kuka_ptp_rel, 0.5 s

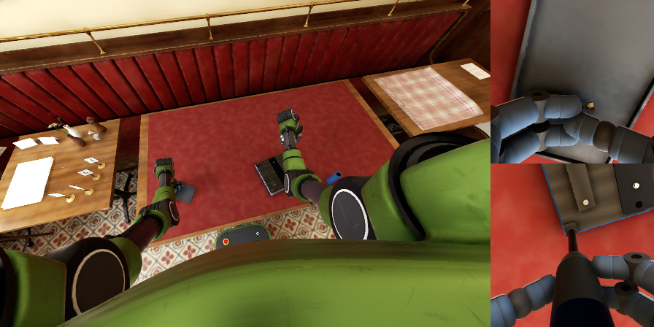R joints 13 21 70 -38 -84 -101, 578 -398 905, -1 2 -100, 0 100 2, 18, tips 0 -17 126, 12 21 130, -12 15 129. L joints 10 20 47 -16 -104 -23, 472 319 764, 0 0 -100, -97 26 -1, 0, tips 0 3 126, 12 -2 129, -12 -1 128. Torso joints 752. Base. Camera 91 -12 1737, 43 -10 -89, -23 -97 0

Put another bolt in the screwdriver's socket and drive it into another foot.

R: GRIP(2.7)
L: PTP_REL {A1 -0.04, A2 -2.11, A3 6.97, A4 -0.39, A5 -4.68, A6 -1.37}
L: SET_thumb({thumb_x 0.0, thumb_y 2.6, thumb_z 3.6})
L: SET_index({index_x 0.0, index_y -1.8, index_z 2.1})
L: SET_middle({middle_x 0.0, middle_y -2.6, middle_z 2.4})
